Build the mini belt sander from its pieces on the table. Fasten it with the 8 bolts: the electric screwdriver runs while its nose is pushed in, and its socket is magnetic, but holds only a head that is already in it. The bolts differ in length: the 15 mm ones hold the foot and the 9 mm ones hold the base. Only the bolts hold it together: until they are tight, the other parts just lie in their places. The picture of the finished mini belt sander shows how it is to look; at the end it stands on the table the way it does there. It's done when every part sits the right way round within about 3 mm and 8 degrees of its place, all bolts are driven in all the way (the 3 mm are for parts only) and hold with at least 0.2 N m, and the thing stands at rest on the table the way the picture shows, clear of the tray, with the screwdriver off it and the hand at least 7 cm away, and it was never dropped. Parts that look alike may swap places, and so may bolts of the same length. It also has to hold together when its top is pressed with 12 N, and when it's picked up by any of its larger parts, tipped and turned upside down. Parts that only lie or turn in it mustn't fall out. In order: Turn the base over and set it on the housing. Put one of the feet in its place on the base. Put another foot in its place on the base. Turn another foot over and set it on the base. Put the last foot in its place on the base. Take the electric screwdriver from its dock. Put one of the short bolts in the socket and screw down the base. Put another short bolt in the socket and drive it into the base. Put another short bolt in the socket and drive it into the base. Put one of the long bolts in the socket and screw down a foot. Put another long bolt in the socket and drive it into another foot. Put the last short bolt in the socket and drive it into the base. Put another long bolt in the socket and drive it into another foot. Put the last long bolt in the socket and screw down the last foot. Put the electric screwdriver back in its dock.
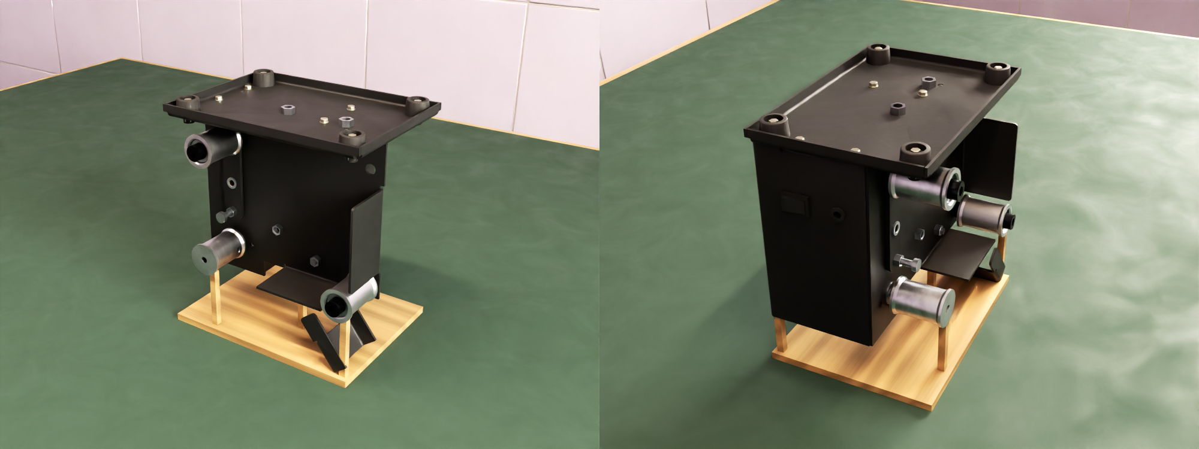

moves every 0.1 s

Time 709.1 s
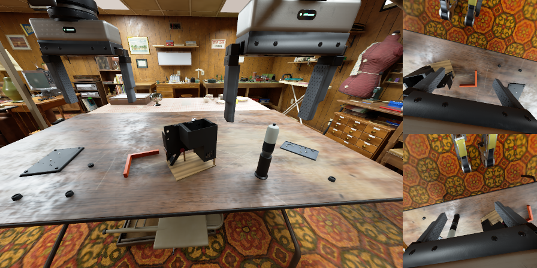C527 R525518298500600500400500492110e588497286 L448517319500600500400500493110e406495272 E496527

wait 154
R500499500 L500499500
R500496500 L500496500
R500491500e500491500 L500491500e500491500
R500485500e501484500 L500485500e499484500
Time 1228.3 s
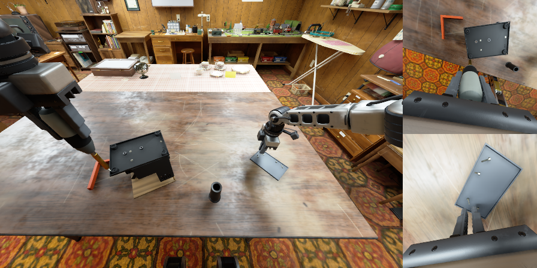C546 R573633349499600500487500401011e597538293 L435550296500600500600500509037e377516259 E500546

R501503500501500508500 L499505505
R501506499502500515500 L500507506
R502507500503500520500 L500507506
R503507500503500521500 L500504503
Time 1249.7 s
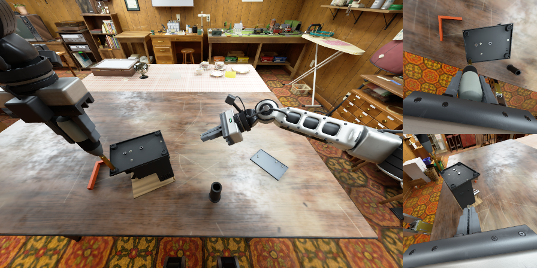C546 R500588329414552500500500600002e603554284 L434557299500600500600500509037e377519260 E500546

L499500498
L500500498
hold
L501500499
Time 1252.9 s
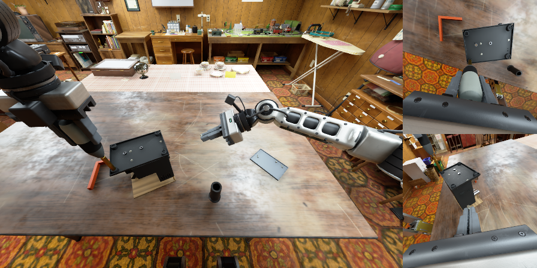C546 R500588329414552500500500600002e603554284 L434559299499600501600501509037e376519260 E500546

hold
hold
hold
hold
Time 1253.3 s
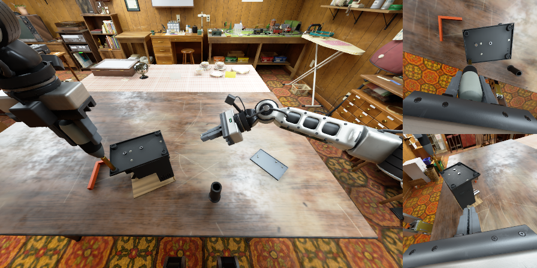C546 R500588329414552500500500600002e603554284 L434559299499600501600501509037e376519260 E500546

hold
hold
hold
hold
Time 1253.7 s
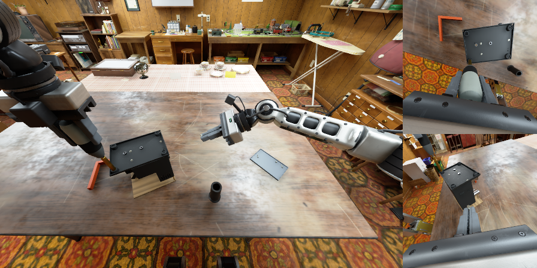C546 R500588329414552500500500600002e603554284 L434559299499600501600501509037e376519260 E500546

hold
hold
hold
hold
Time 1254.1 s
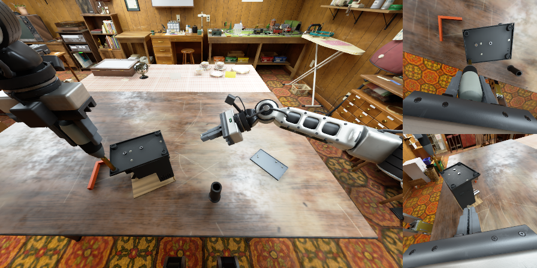C546 R500588329414552500500500600002e603554284 L434559299499600501600501509037e376519260 E500546

hold
L500506500
hold
hold
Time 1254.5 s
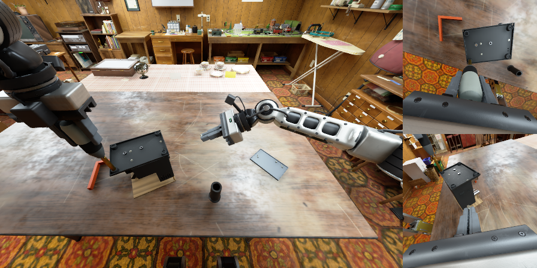C546 R500588329414552500500500600002e603554284 L434559299499600501600501509037e376520260 E500546

L500506500
hold
hold
L500506500
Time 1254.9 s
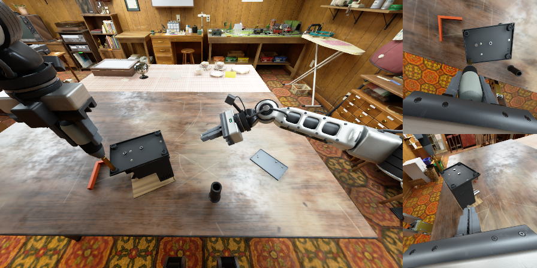C546 R500588329414552500500500600002e603554284 L434559299499600500600501509037e376520260 E500546

hold
hold
L500506500
hold
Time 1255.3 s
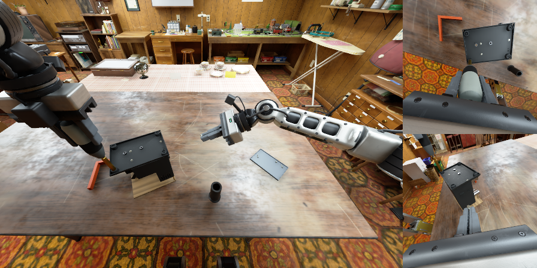C546 R500588329414552500500500600002e603554284 L434559299499600500600501509037e376520260 E500546

hold
L500506500
hold
hold
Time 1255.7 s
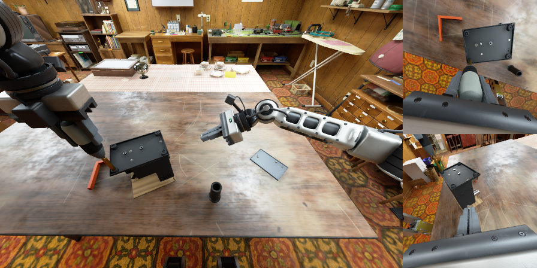C546 R500588329414552500500500600002e603554284 L434559299499600500600501509037e376520260 E500546

L500506500
hold
hold
hold
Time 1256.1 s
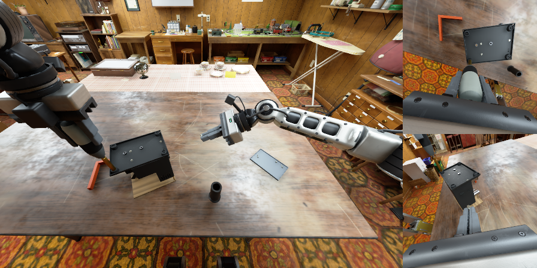C546 R500588329414552500500500600002e603554284 L434559299499600500599501510037e376520260 E500546

hold
L500507500
hold
hold
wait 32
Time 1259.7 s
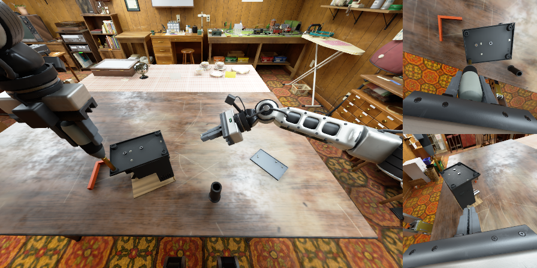C546 R500588329414552500500500600002e603554284 L434559299499600500600501509037e376520260 E500546

hold
hold
hold
hold
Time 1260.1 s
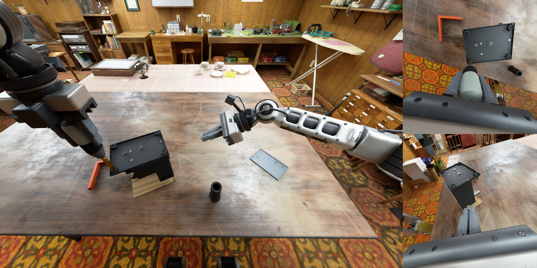C546 R500588329414552500500500600002e603554284 L434559299499600500600501509037e376520260 E500546

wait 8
L500506500
L500501499
L500493500
L501481500
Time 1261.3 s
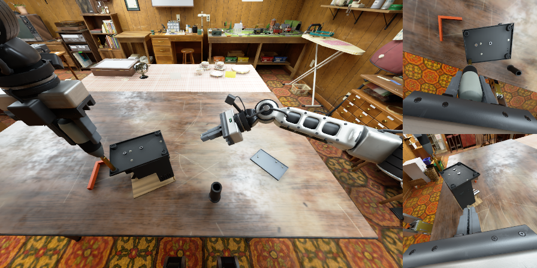C546 R500588329414552500500500600002e603554284 L434557299500600500600500509037e377519259 E500546

L507472502499501499500e506485508
L523474508499502499500
L540483515499503499500
L549493518498503499500
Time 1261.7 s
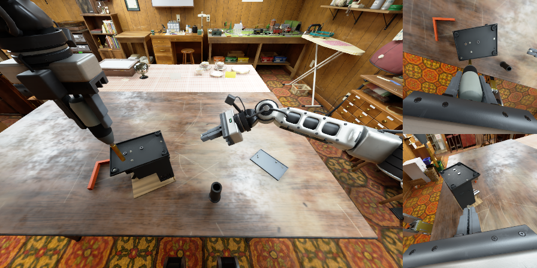C546 R500588329414552500500500600002e603554284 L446548303501600498600499506037e383512269 E500546

L551498518499503499500
L550499517500503499500
L550497517500502499500e540487532
L551495516500502499500
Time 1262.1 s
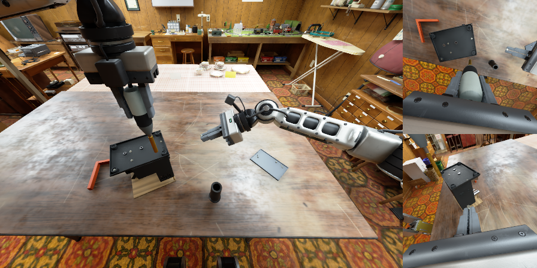C546 R500588329414552500500500600002e603554284 L468548311502600496600498502037e399507285 E500546

L551493515501502500500
L551495514502501501500
L549498515503500501500
L541504519503500501500
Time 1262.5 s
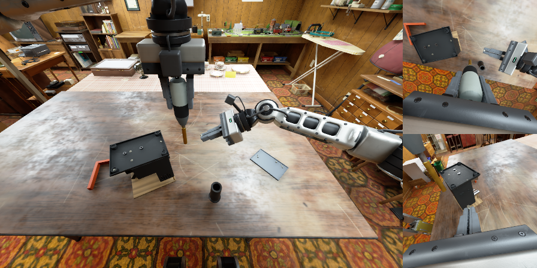C546 R500588329414552500500500600002e603554284 L490547317500600498600500501037e419503296 E500546

L531508521
L519508518
L509506513501500500500
L503502507
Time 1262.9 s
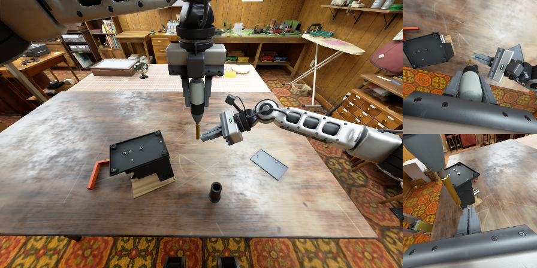C546 R500588329414552500500500600002e603554284 L497550324499600499600501500037e430504299 E500546

hold
hold
hold
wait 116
L500499501
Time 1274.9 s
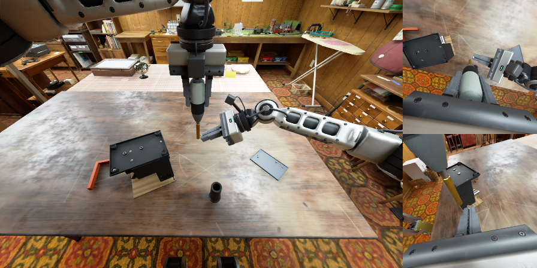C546 R500588329414552500500500600002e603554284 L497550324499600500600501500037e431504299 E500546

L501499503
L503499504
L503498504
L503498504
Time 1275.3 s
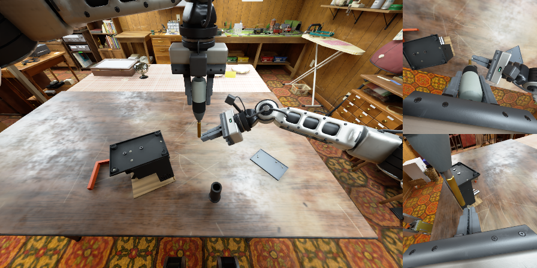C546 R500588329414552500500500600002e603554284 L498550326499600500600501500037e432504300 E500546

L503498504
L503499505
L502499505
L502500503
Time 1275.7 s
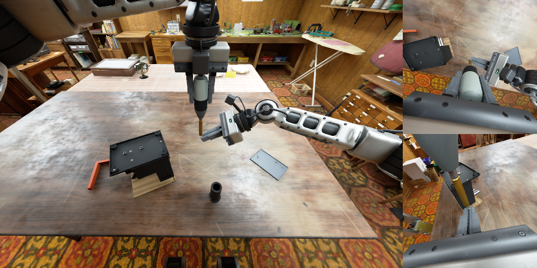C546 R500588329414552500500500600002e603554284 L499550328499600500600501501037e434504300 E500546

R500499500 L501501501
hold
L500500500
hold
hold
L500500500
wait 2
L500500501
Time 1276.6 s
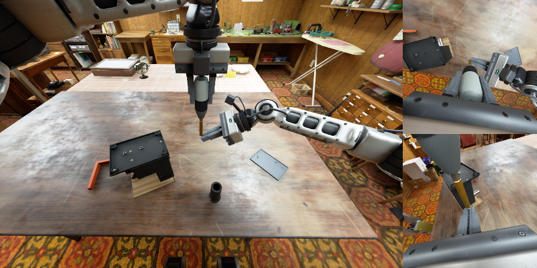C546 R500588329415552500500500600002e603554284 L499550328499600500600501500037e434505300 E500546

hold
L499500500
hold
L499500498
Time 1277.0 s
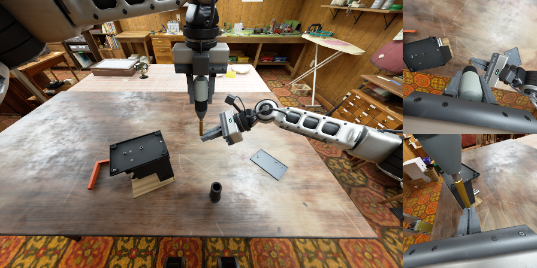C546 R500588329415552500500500600002e603554284 L499550328500600500600500500037e434505300 E500546

L500500498
R501499500 L501500498
L501500499
L501500501
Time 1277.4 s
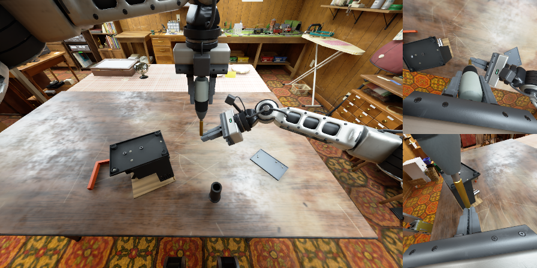C546 R500588329415552499499500600002e603554284 L500551328500600500600500500037e434505300 E500546

hold
L500500501
hold
L499500500
L499500499500503500500
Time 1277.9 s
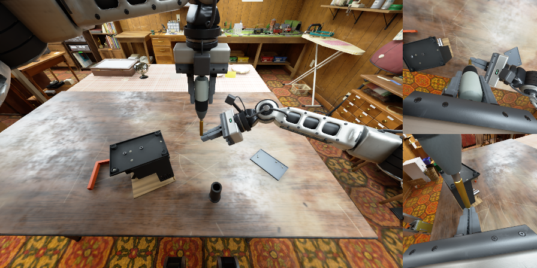C546 R500588329415552500500500600002e603554284 L500551328500600500600500500037e434505300 E500546

L499500499500509500500
L499500499500515500500
L499500500500521500500
L499500500500525500500
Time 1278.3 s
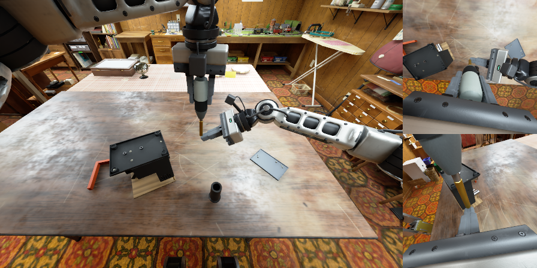C546 R500588329414552500500500600000e603554284 L499551328500600500598500479037e434506301 E500546

L500499500500527500500
L500499500500527500500
L499499500500527500500
L499499500500528500500
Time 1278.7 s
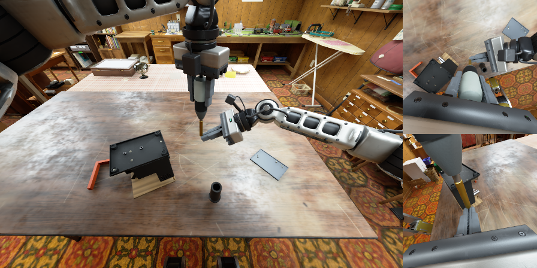C546 R500588329414552500500500600002e603554284 L499551328500600500582500442037e434508301 E500546

L499499500500528500500
L500499500500528501500e501500500
L500499500500527501500
L499499500500527500500
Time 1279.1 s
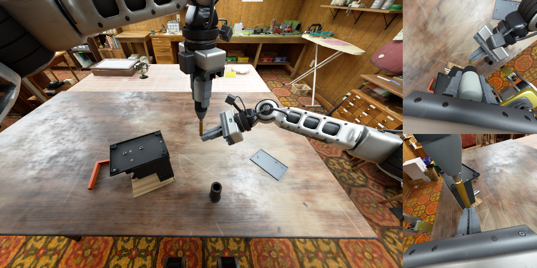C546 R500588329414552500500500600002e603554284 L499551328499600500555500416037e434508301 E500546

L499500501500528500500
L500499501500527500500
L500499500500526501500
L500499500500524501500
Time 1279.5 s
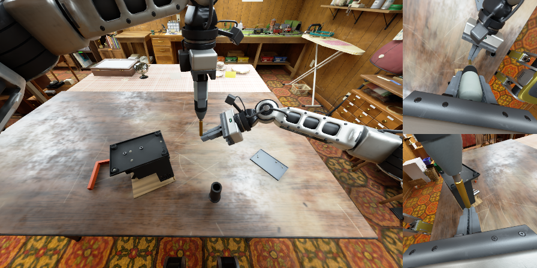C546 R500588329414552500500500600002e603554284 L499551329500600500512500401037e434510302 E500546

L499499500500521500500
L499500501500517500500
L500500500500513500500
L500499500500508501500
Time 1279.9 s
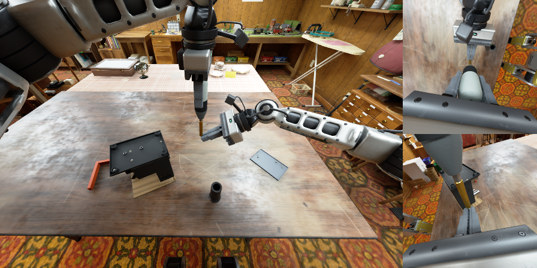C546 R500588329415552500500500600002e603554284 L499551329500600500486500401037e434511302 E500546

hold
hold
hold
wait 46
R500500500500500500514
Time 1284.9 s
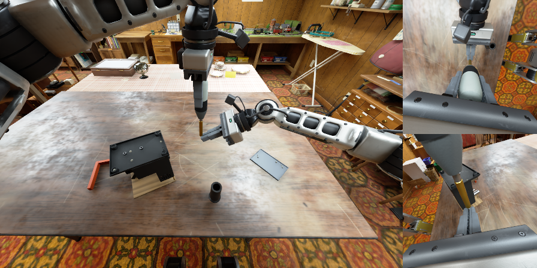C546 R500588329414552500500500600002e603554284 L499551329500600500483500401037e434511302 E500546

R500500500500500500507
hold
hold
hold
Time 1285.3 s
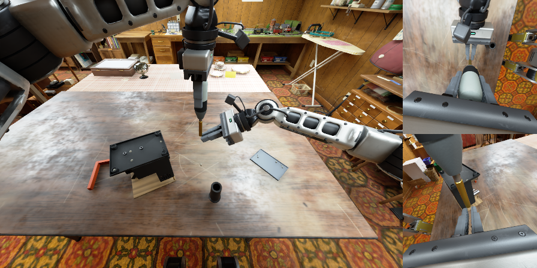C546 R500588329414552500500500600008e603554284 L499551329499600500483500401037e434511302 E500546

R505501500
R512502500
R522504499501498498500 L496496500
R531506499503496496500 L489493500500499499500
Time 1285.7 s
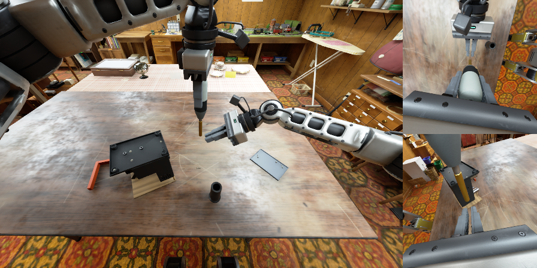C546 R505589329415553499499500600008e605554281 L498551329499600500483500401037e434511302 E500546

R540510501506494492500 L477490501500493499500
R546516502509491487503 L466489503501485499500
R549520505511488484500 L455492507501477500500
R551523506512487482500 L448495510501471500500
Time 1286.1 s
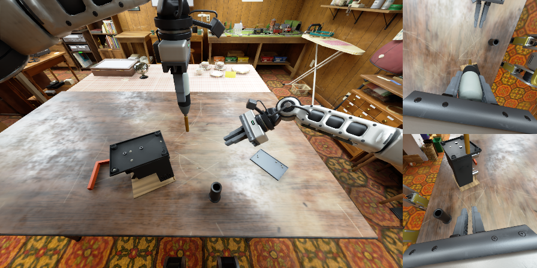C546 R522594330423564497488490599011e611551277 L487547330501600501499501400037e421510299 E500546

R551524507512487481500 L446496511500469500500
R551524508512487481500 L446495511500470500500e466494481
R551524508511487481500e505491497 L452498510499474501500e472490481
R551523508510487481500 L460502508499479501500
